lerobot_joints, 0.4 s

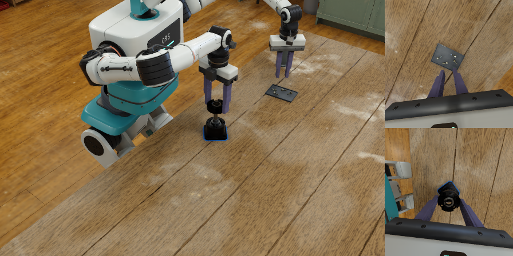R joints 115 18 -100 109 -68 81 11, 359 -22 128, 1 0 -100, 97 -24 1, 68. L joints 119 60 -123 97 -77 81 -27, 466 360 74, 0 1 -100, -86 -50 -1, 26. Torso joints 238. Base. Camera 850 -1059 982, -38 67 -64, 87 49 0
{"right_j1.pos": 114.9, "right_j2.pos": 18.0, "right_j3.pos": -99.8, "right_j4.pos": 108.8, "right_j5.pos": -68.2, "right_j6.pos": 81.1, "right_j7.pos": 11.1, "right_grip.pos": 53, "left_j1.pos": 118.9, "left_j2.pos": 59.7, "left_j3.pos": -123.1, "left_j4.pos": 97.2, "left_j5.pos": -77.0, "left_j6.pos": 80.9, "left_j7.pos": -27.3, "left_grip.pos": 20, "t1.pos": 238.0, "forward.pos": 0.0, "left.pos": 0.0, "turn_left.pos": 0.0}

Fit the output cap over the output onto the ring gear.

{"right_j1.pos": 113.1, "right_j2.pos": 17.9, "right_j3.pos": -101.4, "right_j4.pos": 110.0, "right_j5.pos": -70.6, "right_j6.pos": 79.2, "right_j7.pos": 12.1, "right_grip.pos": 46, "left_j1.pos": 118.9, "left_j2.pos": 59.7, "left_j3.pos": -123.2, "left_j4.pos": 97.2, "left_j5.pos": -77.0, "left_j6.pos": 80.9, "left_j7.pos": -27.3, "left_grip.pos": 20, "t1.pos": 238.1, "forward.pos": 0.0, "left.pos": -0.1, "turn_left.pos": 0.0}
